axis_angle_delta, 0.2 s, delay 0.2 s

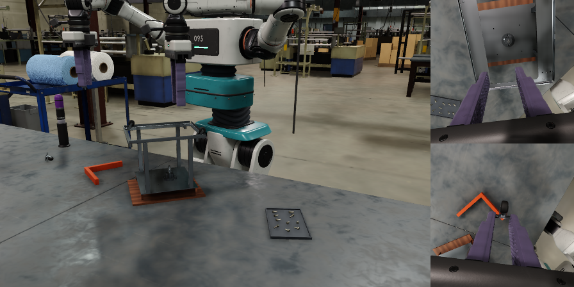R 538 -156 301, 0 0 -100, -88 -48 0, 23. L 462 242 278, 0 0 -100, -47 -88 0, 43. Base. Camera 1139 1035 459, -69 -66 -29, -69 72 0

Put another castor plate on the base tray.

right position: -1.5 -4.1 0.1; rotation: -0.03 -0.01 -1.00 4.4; gripper: 0.0
left position: 1.6 -3.7 0.1; rotation: 0.04 -0.01 -1.00 4.4
base: 0.8 0.1 1.1
